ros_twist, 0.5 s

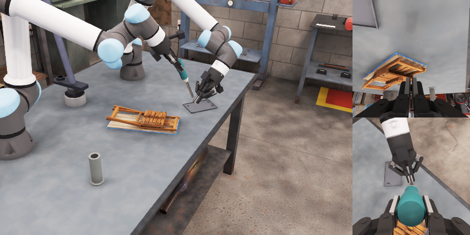R 538 41 295, 34 53 -77, 74 -66 -13, 34. L 595 145 109, -33 -60 -73, 87 -48 0, 2. Camera 1077 -1069 772, -38 78 -51, 89 45 3

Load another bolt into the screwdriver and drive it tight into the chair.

right_twist: {linear: {x: 0.000, y: 0.000, z: 0.000}, angular: {x: 0.00, y: 0.00, z: 0.00}}
right_gripper: {position: 0.000}
left_twist: {linear: {x: -0.002, y: -0.008, z: 0.046}, angular: {x: 0.00, y: 0.00, z: 0.00}}
left_gripper: {position: 0.000}
